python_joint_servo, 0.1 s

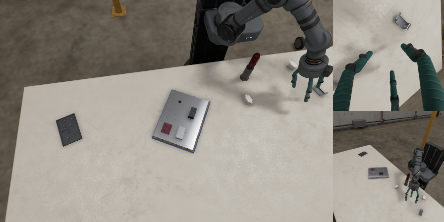R joints 18 -59 19 105 -5 40 22, 540 261 99, 25 28 -93, -13 96 26, 98. Torso joints 595. Base. Camera 934 -455 1002, -40 4 -92, 14 99 -2
arm.servo_j([0.310, -1.030, 0.333, 1.828, -0.092, 0.693, 0.382])
arm.gripper.move(0.098)
torso.move(0.595)
base.move(0.000, 0.000, 0.000)

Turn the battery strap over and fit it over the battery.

arm.servo_j([0.108, -0.937, 0.431, 1.653, -0.288, 0.917, 0.455])
